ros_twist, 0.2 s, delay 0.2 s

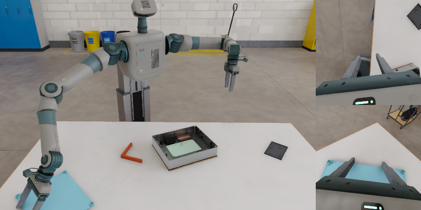R 498 -887 21, 9 -62 -78, -99 -15 1, 106. L 435 441 259, 0 0 -100, 91 -42 0, 60. Base. Camera 1389 -799 896, -73 50 -46, 57 82 -1

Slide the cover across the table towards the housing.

right_twist: {linear: {x: -0.019, y: 0.106, z: 0.003}, angular: {x: 0.00, y: 0.00, z: 0.00}}
right_gripper: {position: 0.106}
left_twist: {linear: {x: 0.000, y: 0.000, z: 0.000}, angular: {x: 0.00, y: 0.00, z: 0.00}}
left_gripper: {position: 0.060}
cmd_vel: {linear: {x: 0.000, y: 0.000}, angular: {z: 0.00}}
